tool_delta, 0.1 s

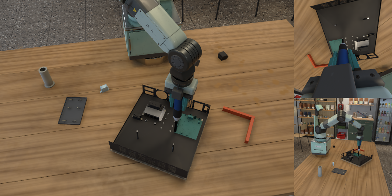R 95 694 554, 0 100 1, -92 -1 40, 33. Camera 892, -2 76 64, 100 2 0

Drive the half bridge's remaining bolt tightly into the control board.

R500500502500500500468
